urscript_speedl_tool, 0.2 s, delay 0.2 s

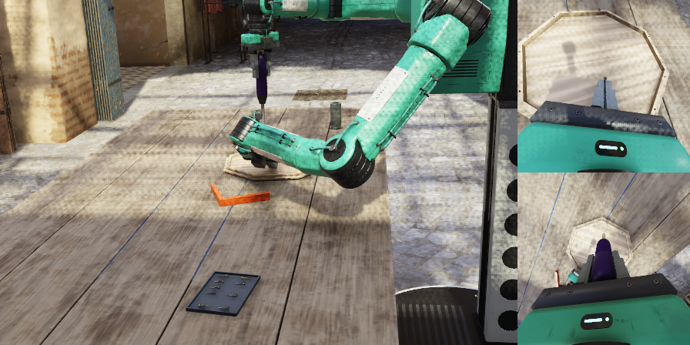R -8 328 1996, -1 100 0, 81 1 58, 33. L 12 566 1815, 31 64 70, 91 0 -41, 2. Base. Camera 589, -2 31 95, 100 5 0

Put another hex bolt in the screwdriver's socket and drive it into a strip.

speedl(in_tool([-0.188, -0.114, -0.025, 0.00, 0.00, 0.00]), a=5) # right
rq_move(201) # right
speedl(in_tool([0.057, -0.004, -0.054, -0.01, 0.67, -0.02]), a=5) # left
rq_move(255) # left
set_base([0.000, 0.000, 0.00])
